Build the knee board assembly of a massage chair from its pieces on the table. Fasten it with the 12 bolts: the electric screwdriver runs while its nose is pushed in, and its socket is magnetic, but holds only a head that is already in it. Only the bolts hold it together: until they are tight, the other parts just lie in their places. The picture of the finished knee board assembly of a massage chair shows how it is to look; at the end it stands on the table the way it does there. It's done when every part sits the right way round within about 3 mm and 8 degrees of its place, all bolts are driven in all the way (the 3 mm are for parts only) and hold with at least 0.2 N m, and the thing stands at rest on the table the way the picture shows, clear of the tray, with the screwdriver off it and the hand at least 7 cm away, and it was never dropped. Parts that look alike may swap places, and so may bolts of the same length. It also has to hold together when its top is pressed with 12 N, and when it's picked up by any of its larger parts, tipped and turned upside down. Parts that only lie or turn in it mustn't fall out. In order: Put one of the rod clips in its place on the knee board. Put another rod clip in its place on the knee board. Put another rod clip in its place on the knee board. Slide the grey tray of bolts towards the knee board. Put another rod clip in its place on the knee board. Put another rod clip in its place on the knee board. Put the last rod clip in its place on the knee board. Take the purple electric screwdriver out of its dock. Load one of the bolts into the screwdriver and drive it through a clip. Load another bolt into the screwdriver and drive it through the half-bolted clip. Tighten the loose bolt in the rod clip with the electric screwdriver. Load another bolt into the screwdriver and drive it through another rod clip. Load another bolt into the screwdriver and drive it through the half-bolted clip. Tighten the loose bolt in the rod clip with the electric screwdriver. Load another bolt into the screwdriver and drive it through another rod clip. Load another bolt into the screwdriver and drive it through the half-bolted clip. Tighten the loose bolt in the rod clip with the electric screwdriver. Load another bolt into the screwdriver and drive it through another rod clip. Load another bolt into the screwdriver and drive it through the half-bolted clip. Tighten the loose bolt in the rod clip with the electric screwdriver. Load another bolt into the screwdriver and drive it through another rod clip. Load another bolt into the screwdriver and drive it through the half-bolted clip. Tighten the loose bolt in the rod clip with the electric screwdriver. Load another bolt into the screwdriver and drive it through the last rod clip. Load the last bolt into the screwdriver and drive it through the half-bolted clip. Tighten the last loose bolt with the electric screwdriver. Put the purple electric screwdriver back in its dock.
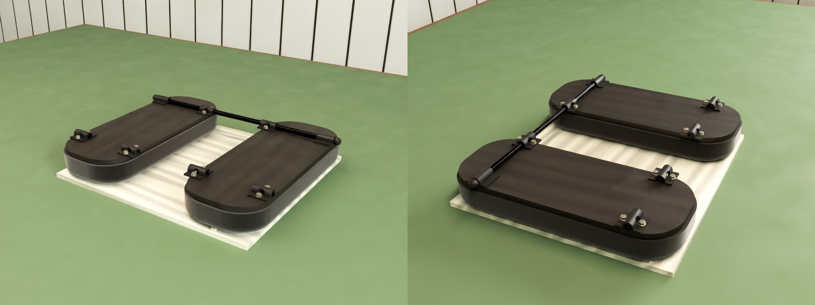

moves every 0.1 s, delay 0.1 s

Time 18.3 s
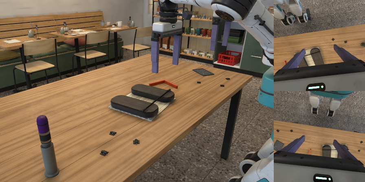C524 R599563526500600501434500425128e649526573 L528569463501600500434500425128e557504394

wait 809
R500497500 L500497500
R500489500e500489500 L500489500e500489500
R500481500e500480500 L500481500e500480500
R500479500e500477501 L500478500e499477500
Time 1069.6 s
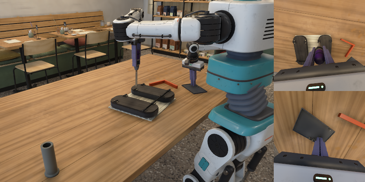C524 R591639594516597516427501569002e656566584 L497593551499600501542500591032e486534478

R499477498499485501500e507486507
R498478497498474501500
R497482496497468501500
R498486496496467501500
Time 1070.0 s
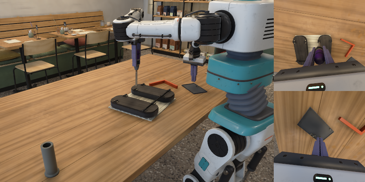C524 R591630593509598518411500546002e660561587 L497593551499600501542500591032e486534478

R497489496495466501500
R495489496495466500500
R495490496495466500500e506487504
R495491496495466500500
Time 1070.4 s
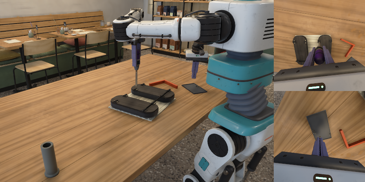C524 R588625591500599514400501496002e664556588 L497593551499600501542500591032e486534478

R496491496495466499500
R494491497495466498500
R493492498495466497500
R492493497495466496500
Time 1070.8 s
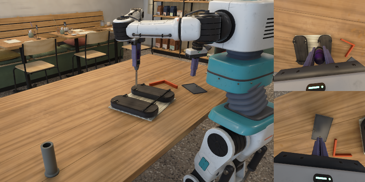C524 R587621590497600506412500453002e664553589 L497593551499600500542500591032e486534478

R493494497496466496500
R492494498497466496500
R492494498498466496500
R491494497498466495500e478490502
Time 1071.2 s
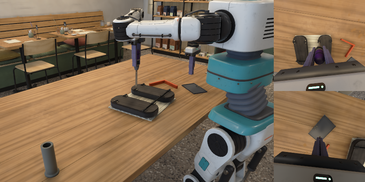C524 R582618588502600499452500412002e655550590 L497593551499600500542500591032e486534478

R490495498499466495500
R489494499500466495500
R489495498500466494500
R489496498501466494500
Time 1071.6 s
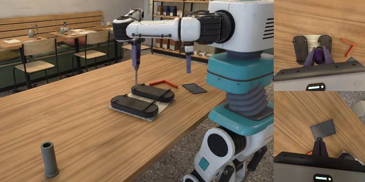C524 R578616587510599501502500400002e645546590 L497593551499600500542500591032e486534478

R488496498502466495500
R487496498502466495500
R486496497503466496500
R487496496503466496500e483490497
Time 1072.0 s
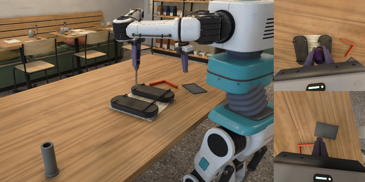C524 R573614586516598510551500414002e635543588 L497593551499600500542500591032e486534478

R487496497504466496500
R486496496504466497500
R486497495504466497500
R486498496505466498500
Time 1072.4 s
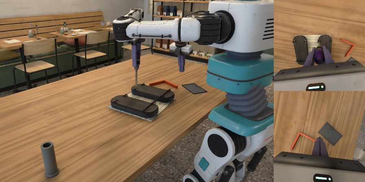C524 R568613584514597522584501445002e631540587 L497593551499600500542500591032e486534478

R485498496505466499500
R486498495505466499500
R486498494505466500500e502490502
R485498494505466501500 Le500497500
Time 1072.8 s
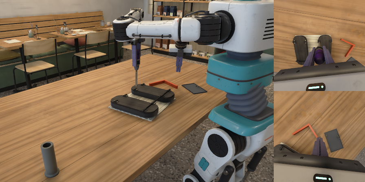C524 R561612582499594535600500501002e630537587 L497593551499600501542500591032e486534478

R485498493505466501500
R486498492505466502500
R486499492505466503500
R485499492504466504500
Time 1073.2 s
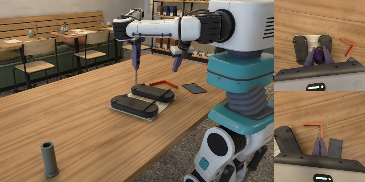C524 R556611579481591537590500545002e633534589 L497593551499600500542500591032e486533478

R485499492504467504500
R482499490505469506500
R472500486507475510500
R463501481509483515500
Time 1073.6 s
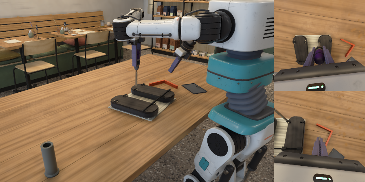C524 R547611575456585528554500584002e640534591 L497593551499600501542500591032e486533478

R458502476510492518500
R456504475510498520500
R455507476510501521500
R457511476509501520500
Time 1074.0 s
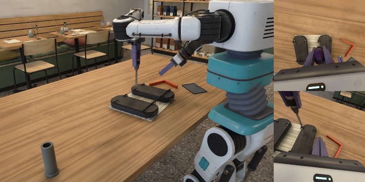C524 R529613565432566533543499590002e630549585 L497593551499600501542500591032e486533478

R462517478508500517500
R469523482506500513500
R481526490
R491526497500501503500
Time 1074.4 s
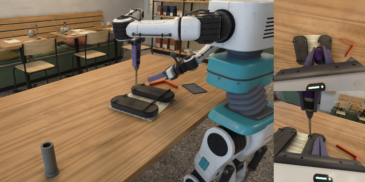C524 R515620557421547539543499590002e622562576 L497593551499600500542500591032e486533478

R497521501
R500515500
R501507500500500500500
hold
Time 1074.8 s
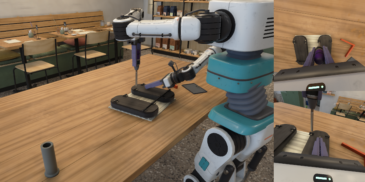C524 R512628557420544539544500590002e621568571 L497593551499600501542500591032e486533478

hold
hold
hold
hold
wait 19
